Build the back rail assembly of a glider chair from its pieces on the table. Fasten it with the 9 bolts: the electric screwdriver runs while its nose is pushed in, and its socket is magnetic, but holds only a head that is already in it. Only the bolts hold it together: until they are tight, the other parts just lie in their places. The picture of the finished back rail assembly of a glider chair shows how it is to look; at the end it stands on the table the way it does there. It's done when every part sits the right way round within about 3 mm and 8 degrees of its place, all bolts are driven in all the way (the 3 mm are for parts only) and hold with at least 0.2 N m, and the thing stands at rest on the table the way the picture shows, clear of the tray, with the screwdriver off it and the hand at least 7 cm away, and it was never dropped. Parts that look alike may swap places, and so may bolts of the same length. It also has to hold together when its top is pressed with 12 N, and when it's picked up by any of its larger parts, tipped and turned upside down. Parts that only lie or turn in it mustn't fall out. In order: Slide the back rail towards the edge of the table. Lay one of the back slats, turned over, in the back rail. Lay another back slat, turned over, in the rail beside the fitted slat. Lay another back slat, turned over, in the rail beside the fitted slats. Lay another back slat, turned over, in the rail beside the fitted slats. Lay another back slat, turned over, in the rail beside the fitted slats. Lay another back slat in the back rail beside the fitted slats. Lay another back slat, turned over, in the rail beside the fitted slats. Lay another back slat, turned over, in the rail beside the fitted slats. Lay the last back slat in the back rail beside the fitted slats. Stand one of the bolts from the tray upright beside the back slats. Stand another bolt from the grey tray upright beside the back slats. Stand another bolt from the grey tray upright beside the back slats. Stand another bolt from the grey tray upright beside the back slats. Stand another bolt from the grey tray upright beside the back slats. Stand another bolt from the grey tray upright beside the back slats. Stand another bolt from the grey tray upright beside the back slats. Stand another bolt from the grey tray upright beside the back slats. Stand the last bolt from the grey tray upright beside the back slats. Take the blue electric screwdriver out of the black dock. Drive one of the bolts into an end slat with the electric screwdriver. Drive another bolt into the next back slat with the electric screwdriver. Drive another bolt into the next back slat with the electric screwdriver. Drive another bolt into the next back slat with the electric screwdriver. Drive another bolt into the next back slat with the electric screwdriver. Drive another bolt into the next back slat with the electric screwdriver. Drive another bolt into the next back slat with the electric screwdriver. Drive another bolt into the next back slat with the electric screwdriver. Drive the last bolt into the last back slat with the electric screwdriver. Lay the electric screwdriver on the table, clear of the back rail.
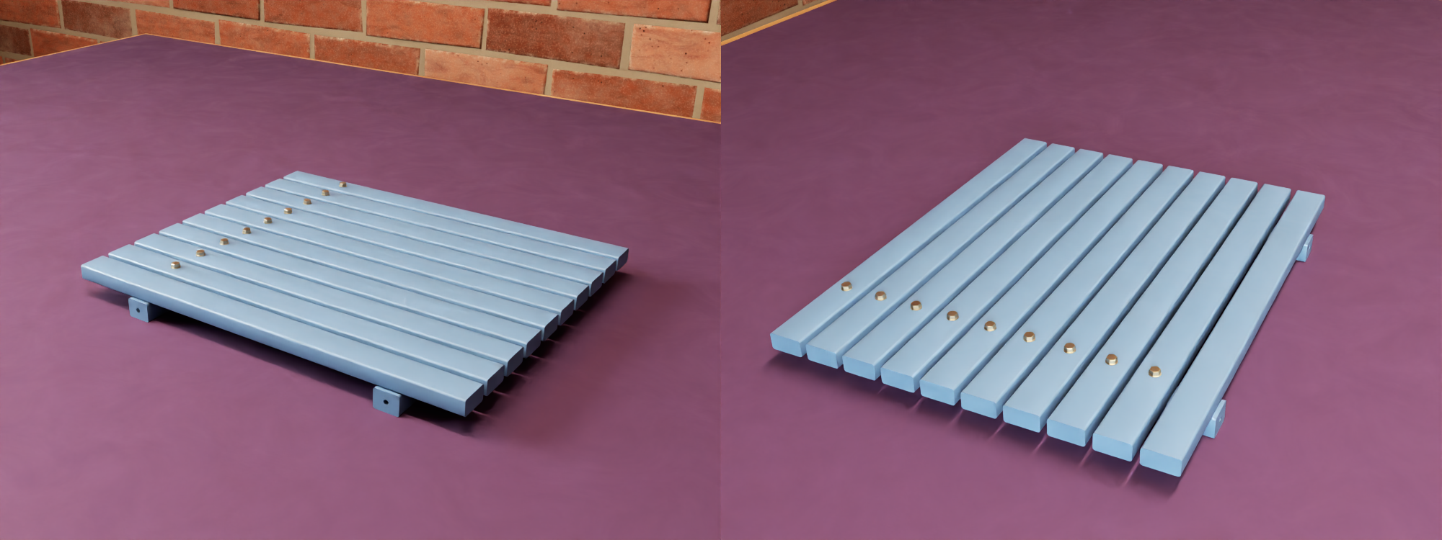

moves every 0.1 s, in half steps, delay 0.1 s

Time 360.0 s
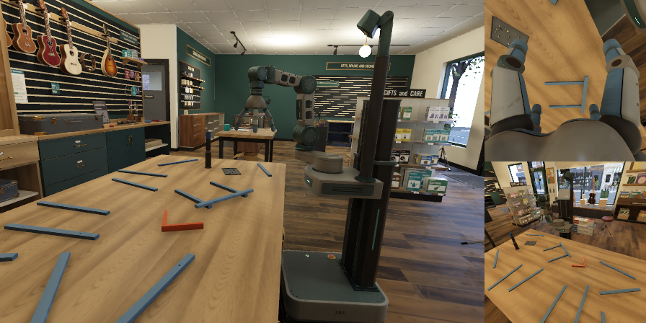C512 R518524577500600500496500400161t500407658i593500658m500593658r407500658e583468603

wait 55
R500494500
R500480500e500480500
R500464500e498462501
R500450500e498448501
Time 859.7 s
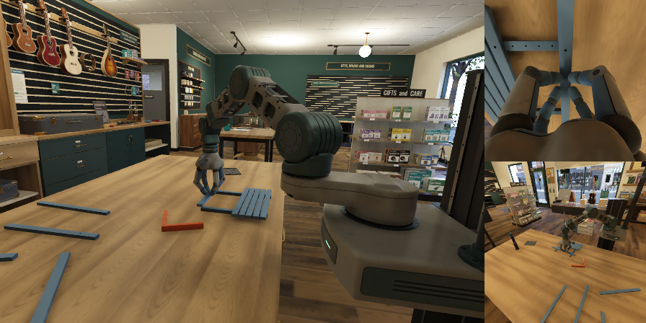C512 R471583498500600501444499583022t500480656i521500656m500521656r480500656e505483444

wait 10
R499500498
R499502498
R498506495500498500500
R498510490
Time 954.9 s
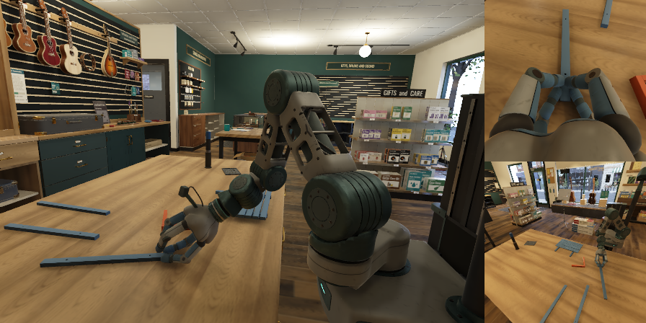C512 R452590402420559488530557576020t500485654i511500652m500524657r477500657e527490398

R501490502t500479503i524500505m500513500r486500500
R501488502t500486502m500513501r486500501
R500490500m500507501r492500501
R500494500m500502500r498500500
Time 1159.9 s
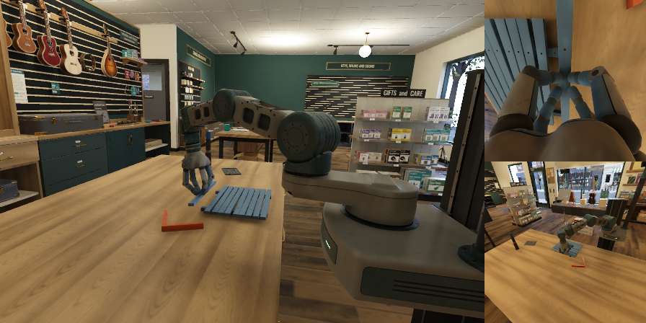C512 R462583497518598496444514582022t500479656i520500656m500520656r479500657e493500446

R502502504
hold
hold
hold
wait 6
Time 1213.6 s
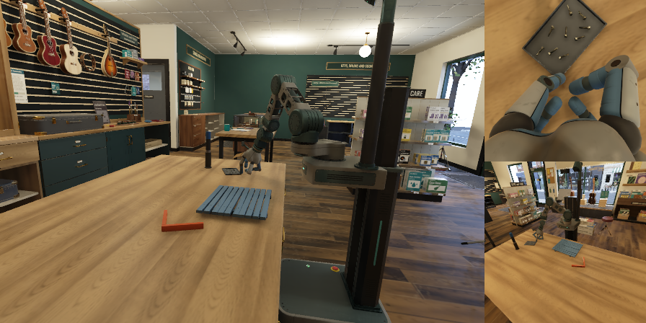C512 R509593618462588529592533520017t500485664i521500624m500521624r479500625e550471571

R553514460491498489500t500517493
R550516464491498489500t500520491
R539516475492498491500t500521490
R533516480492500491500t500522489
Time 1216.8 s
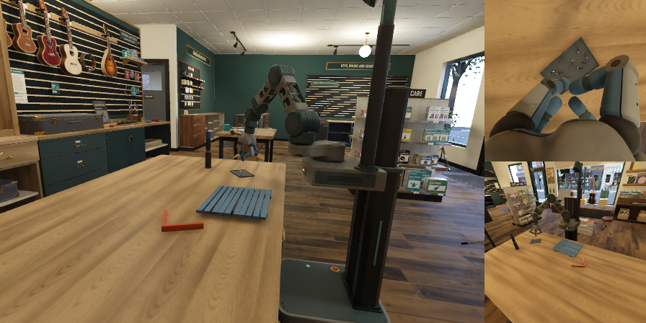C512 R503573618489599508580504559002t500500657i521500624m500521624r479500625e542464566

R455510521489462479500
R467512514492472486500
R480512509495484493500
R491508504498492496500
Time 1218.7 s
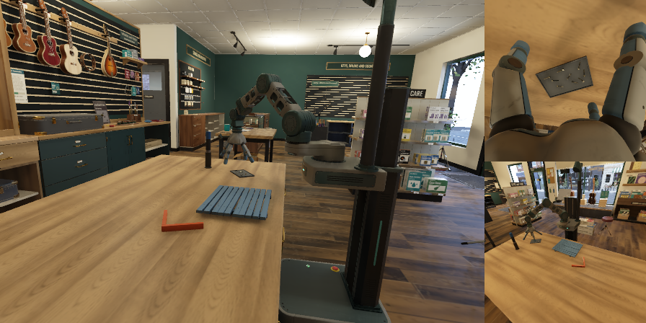C512 R495575622501600500565499576161t500407658i622500640m500591658r379500641e532471574

hold
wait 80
R500500500500498500500t500508500m500491500
R503502501500492500500t500512500m500488500
R505504502500482500500t500511500m500488500
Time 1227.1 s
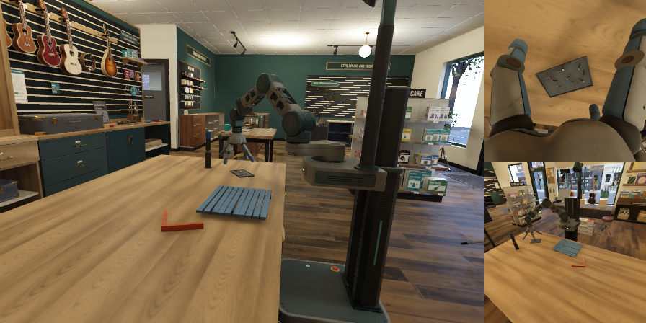C512 R495575622501600500564499577158t500412658i624500638m500589658r376500639e532471574

R510504502500466500500t500511500m500489500
R513506501500452500500t500511500m500489500
R516508502500442500500t500511500m500489500e506502499
R520510500500436500500t500511500m500489500
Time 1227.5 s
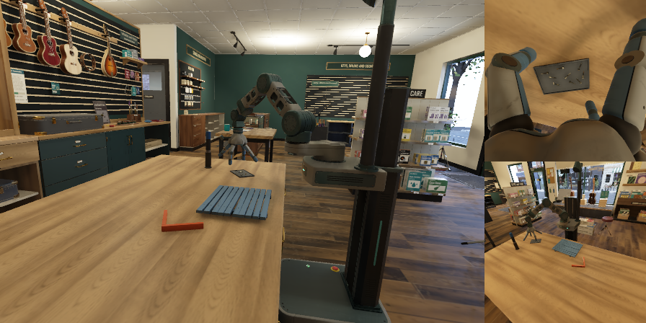C512 R497577622500600500540499592129t500427658i624500638m500574658r376500638e533471575

R521512498500432500500t500511500m500489500
R522512500500430500500t500511500m500489500
R520510500500432500500t500511500m500489500
R518510501500432500500t500511500m500488500
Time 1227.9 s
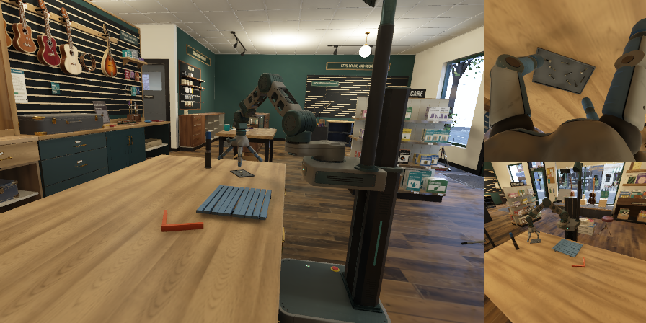C512 R502579622500600501490499599102t500441658i624500638m500561658r376500638e535470575

R518510501500432500500t500512500m500488500
R518510501499432498500t500512490m500488496
R520510500499432498500t500513479m500488486
R521510498500432500500t500513473m500489481
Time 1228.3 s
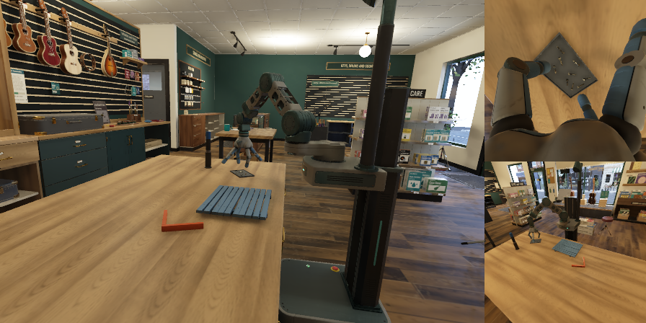C512 R506581622500600500442500582071t500457652i624500638m500547656r376500638e536469577

R522510500500432500500t500511480m500487474e508500499
R520510500500432500500t500510490m500488481
R519512498500436500500t500510497m500489489
R518514501502442499500t500513499m500491496
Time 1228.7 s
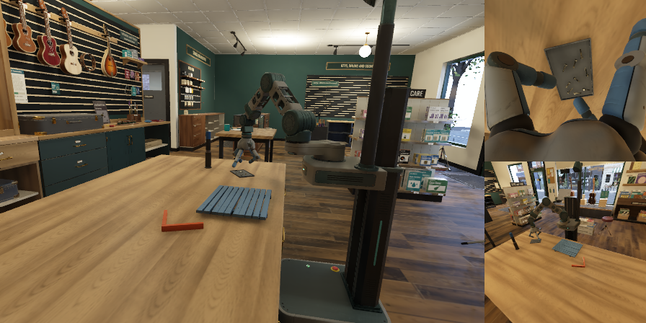C512 R510584622500600500410500543040t500472628i624500638m500531630r376500638e538469578

R513518501502454499500t500506500m500487499
R508522499500468500500t500505499m500494499
R504524500500484500500t500503500m500495500
R503520501500494500500t500502499m500499499
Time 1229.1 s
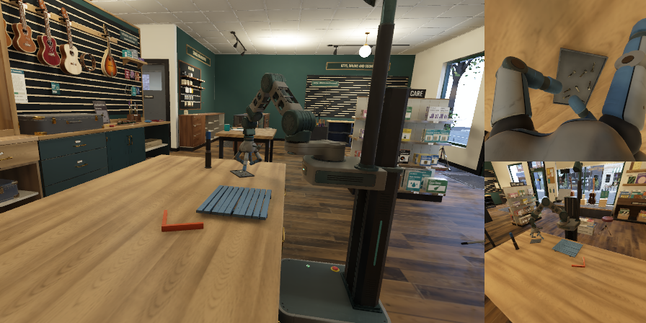C512 R513588622500600500401500514020t500481627i624500638m500520628r376500638e538471580

R500514500t500503498i497500502m500495497r502500502
R498508501t500505496i494500505m500492494r506500505
Rt500504497i493500506m500493495r507500506
Rt500498502i499500501m500501502r503500502
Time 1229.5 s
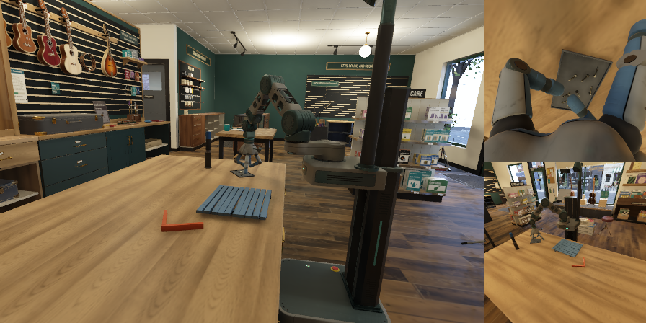C512 R513591622500600500401500513009t500486625i620500641m500514624r380500642e537472581

Ri505500496r495500495
hold
Rr495500496
hold
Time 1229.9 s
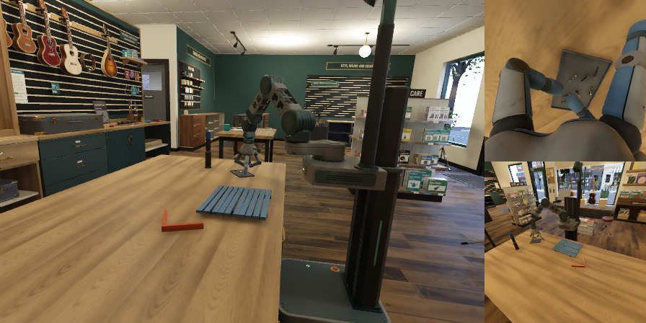C512 R513591622500600500401500513014t500483627i623500639m500516627r377500639e537472581

Rm500500501
hold
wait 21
R500502500
R498506496500502500500
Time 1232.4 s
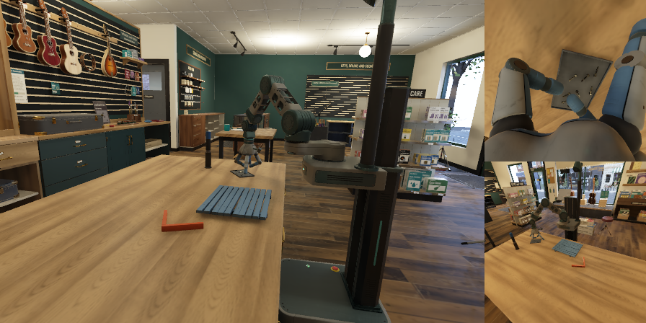C512 R513591622500600500401500513014t500483627i624500638m500516628r376500638e537472581

R494512492
R490520487500504500500
R489526485
R493526490500504500500
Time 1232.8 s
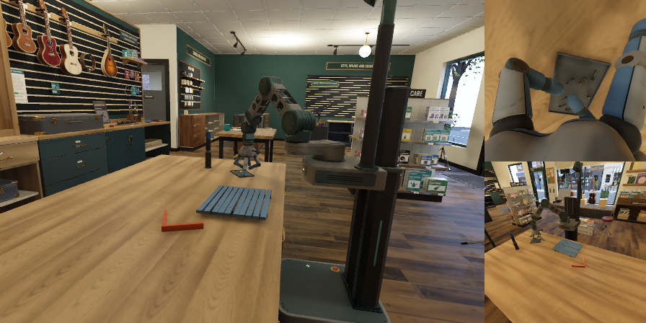C512 R511595620500600500401500515014t500483627i624500638m500516628r376500638e535474581

R496524495
R497522499
R500522500
R500522500
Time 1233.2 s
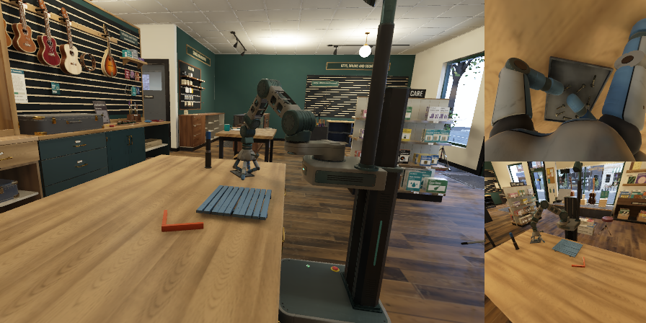C512 R510599620500600500401500516014t500483627i625500637m500516628r375500637e534477583

R502522499i501500499r499500499
R502524499
R501524497i498500502r501500501
Rr503500503
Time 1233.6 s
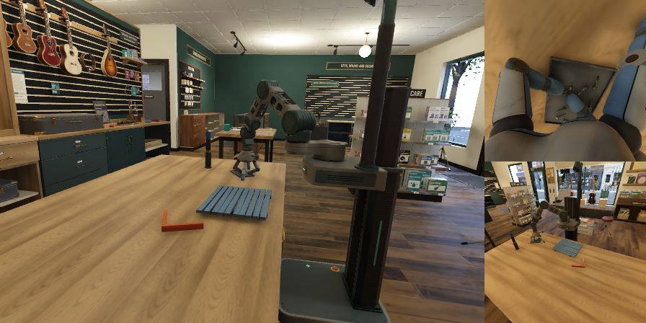C512 R510600620499600501401499516014t500483627i629500633m500516627r371500633e533478584

Ri495500505r505500504
Ri494500506r506500506
Rt500500501i493500507
Ri491500508m500501501
Ri490500509r509500508
R502520495t500504501i493500507m500496501r507500506
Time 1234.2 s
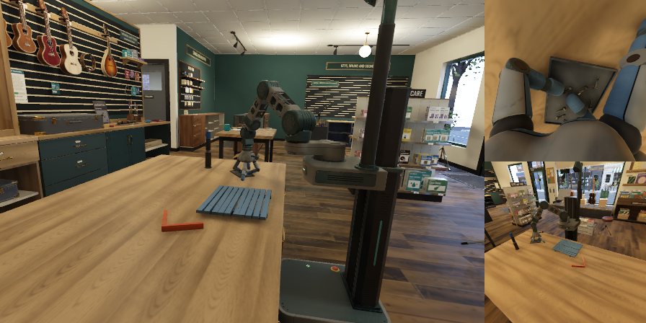C512 R510601620499600500401499516013t500484627i629500633m500516627r371500633e533478584

R501520493i495500505r506500506
R501520491t500504501m500495501r505500505
Rt500504501m500495501
Rt500504501m500496501
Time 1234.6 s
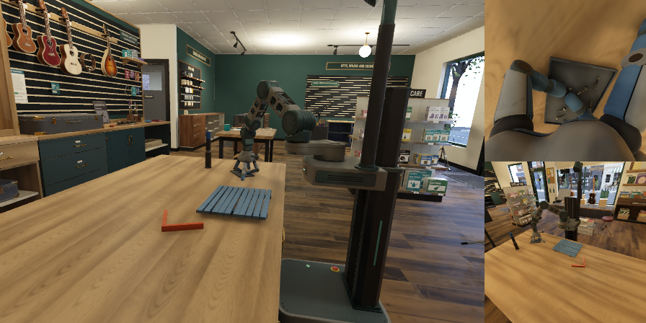C512 R510601620499600500401499516003t500489627i629500633m500511627r370500632e533478584

Rt500504501m500496501
Rt500501500m500499500
Rt500501499i493500507m500498498r508500508
Rm500498498
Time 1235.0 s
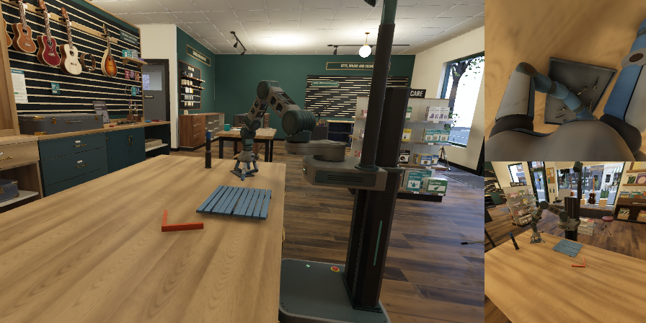C512 R510601620499600500401499516000t500493627i629500633m500507626r370500632e533478584

Rm500497498r508500508
Ri494500506r507500507
Rt500502499
hold
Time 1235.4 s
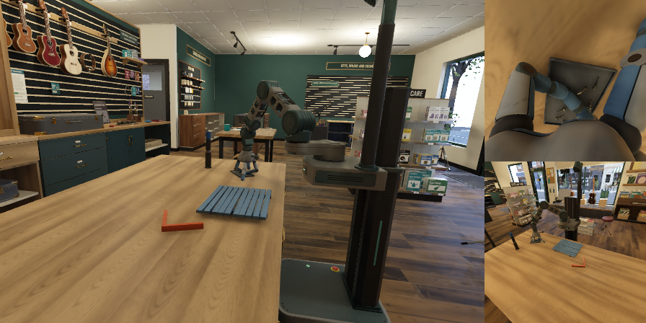C512 R510601620499600500401499516000t500493626i629500633m500507626r370500632e533478584

hold
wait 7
R501518493t500501499
R501514493m500498499
R501506493m500499499
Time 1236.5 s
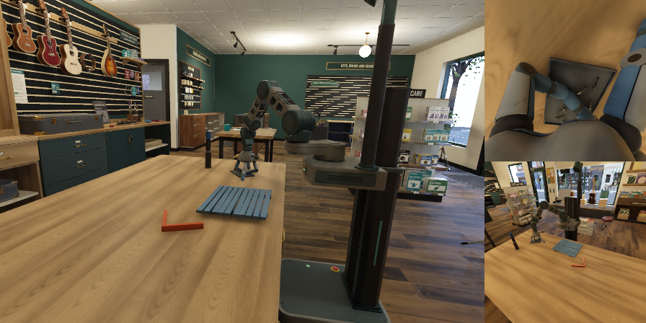C512 R510601620499600500401499516000t500493627i629500633m500507626r370500632e533478584

R501494491i494500506
R501482491t500501500i494500506
R502468490t500500501i494500506r506500506
R504454483i493500506m500499500r506500506
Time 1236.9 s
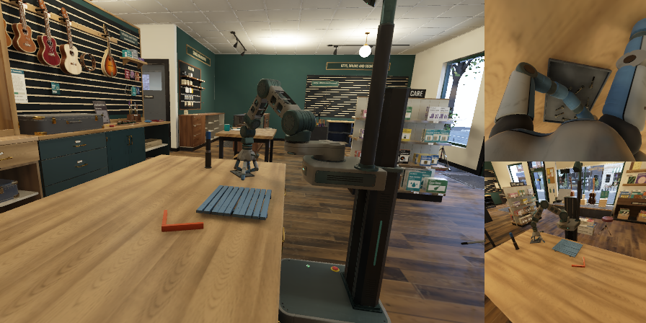C512 R510597618500600500401500516000t500493627i623500639m500507627r376500638e534475581

R506446467i495500504r507500506
R509446444r505500504e522460439
R514450425497500499500t500501499i497500503
R516462409496500500500i497500502r503500502
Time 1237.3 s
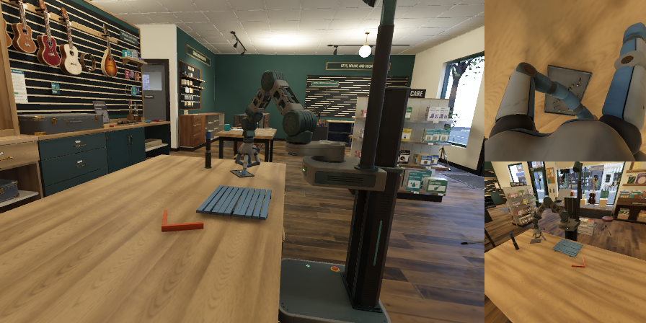C512 R512585607499600500401499516000t500493627i617500644m500507627r383500644e539466568

R519476401496500500500
R521488396496500500500i499500500
R520496394494500501500
R523500395
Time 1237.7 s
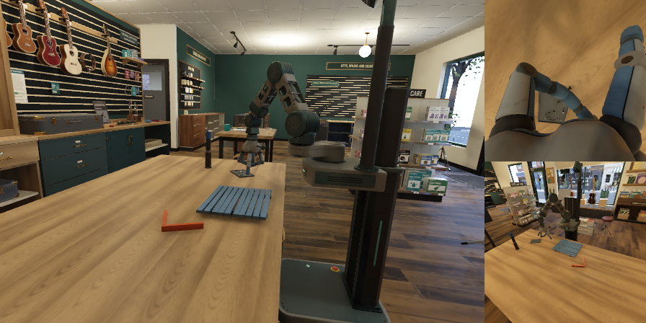C512 R517582582499600497401499517000t500493627i615500645m500507627r385500645e544459554

R521500396496502500500
R520500394496502500500
R519500392494500501500
R519500392r499500500e530494433
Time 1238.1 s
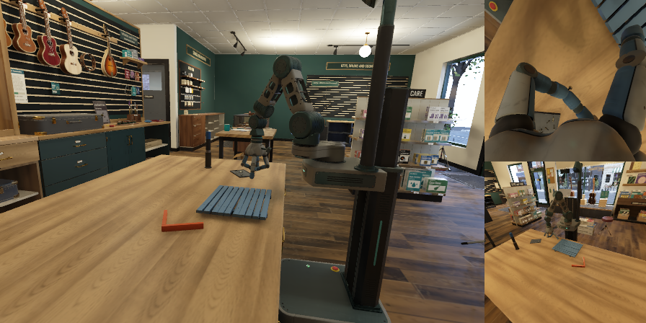C512 R521582559498600494402499518000t500493627i615500645m500507627r385500645e549455541

R520500394496500500500e539502427
R521500391496500500500e544504429
R520498394496500500500r498500499e545502433
R519504396496500500500r497500497e540504442
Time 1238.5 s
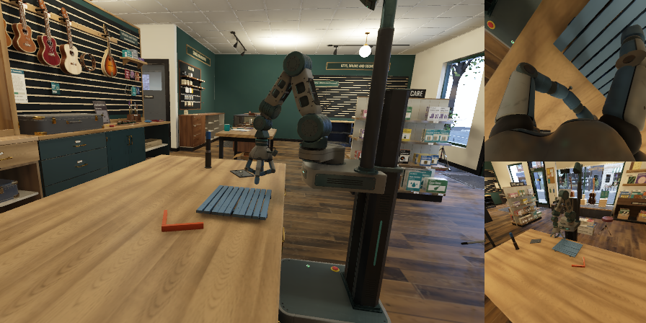C512 R525582539498600492402499518000t500493627i615500645m500507627r383500645e559455525

R520512398496500500500
R515522413496500500500e514512466
R513530429496500500500
R512532451
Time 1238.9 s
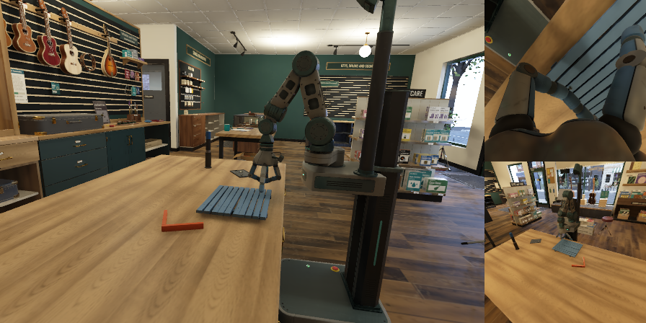C512 R529586520498599490402500518000t500493627i615500645m500507627r381500643e562458517

R505524476498500501500
R501516493m500498499
R501506497498500501500
hold
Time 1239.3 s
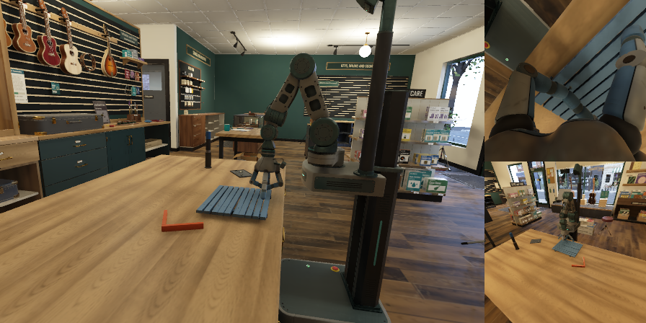C512 R529590517498599489402500518000t500493627i615500645m500507627r381500643e559459517

hold
hold
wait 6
Rm500499498
hold
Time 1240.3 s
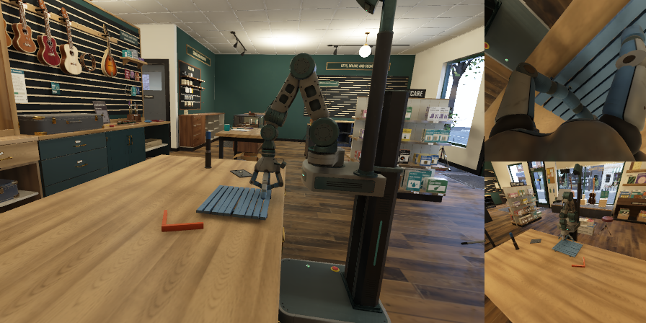C512 R530590517498599489402500518000t500493627i615500645m500506627r381500643e559459517

hold
hold
Rt500500501
hold
hold
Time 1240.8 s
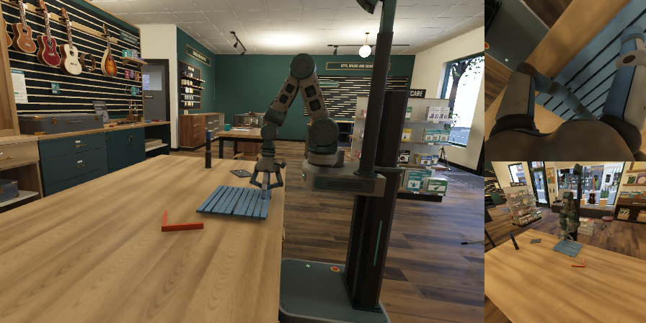C512 R530590517498599489402500518000t500493627i615500645m500507627r381500643e559459517

R500504500
R498510501t500501499m500499499e497508499
R499514503
R501516502
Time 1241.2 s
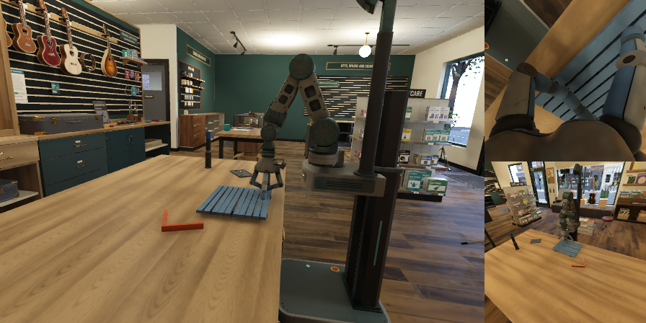C512 R529591517498599489402500518000t500493628i615500645m500507627r381500643e558461517

R496514502e494510501
R496512502
R502508499
R499506503e504506498
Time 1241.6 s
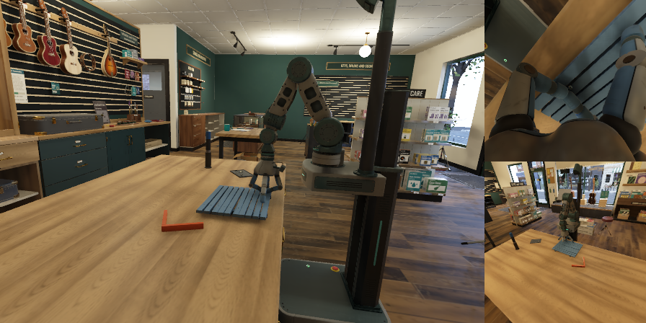C512 R529594517498599489402500518000t500493628i615500645m500507627r381500643e556463518

hold
hold
hold
hold
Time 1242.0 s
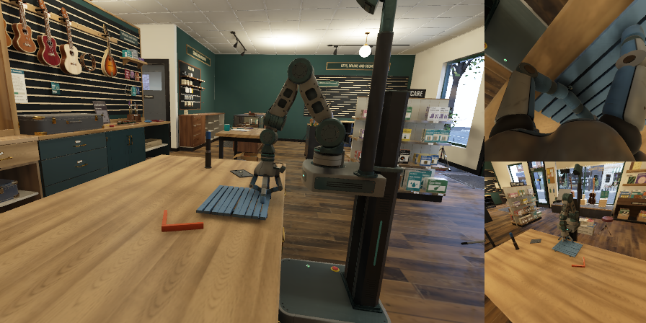C512 R529594517498599489402500518000t500493628i616500645m500507627r380500642e557463517

hold
hold
Ri499500501m500499500
Ri500500501
Rt500499500i499500500m500501500
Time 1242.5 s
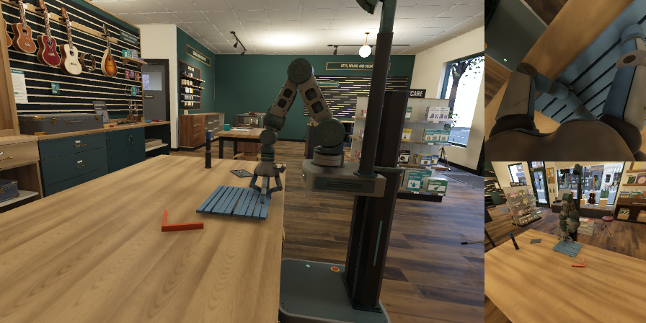C512 R529594517498599489402500518000t500493628i616500645m500507627r380500642e557463517

Rt500496500i501500499m500504500
Rt500494500i498500501m500506500
Ri499500500
Ri499500500
